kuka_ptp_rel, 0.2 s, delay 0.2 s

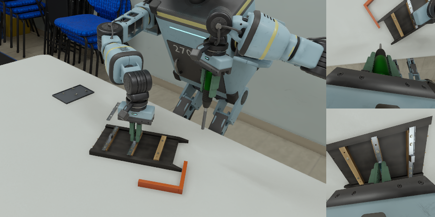R joints 115 -6 -94 61 -94 83 -140, 541 84 801, 0 0 -100, 47 -88 0, 7. L joints 138 58 -85 118 107 -103 43, 431 269 1012, 0 0 -100, -33 -94 0, 31. Torso joints 352. Base. Camera 1243 708 1461, -70 -51 -50, -63 77 8

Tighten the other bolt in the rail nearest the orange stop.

R: GRIP(7.7)
L: GRIP(0.0)
